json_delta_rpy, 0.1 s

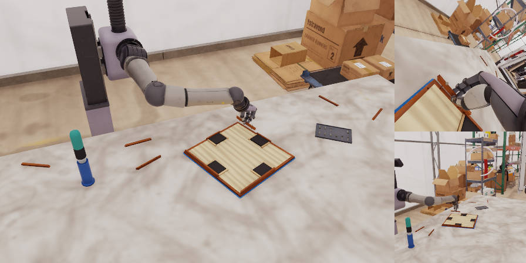R 469 -448 48, 0 2 -100, 94 35 1, 2, tips 13 33 104, 20 47 106, 5 47 105, -8 35 48. Base. Camera -139 -1492 914, 27 74 -61, 94 -35 0

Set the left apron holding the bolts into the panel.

{"arm": {"position": {"x": 0.8, "y": 0.2, "z": -0.6}, "rotation": {"roll": 0.1, "pitch": 0.2, "yaw": 0.0}, "grip": 0.00}}
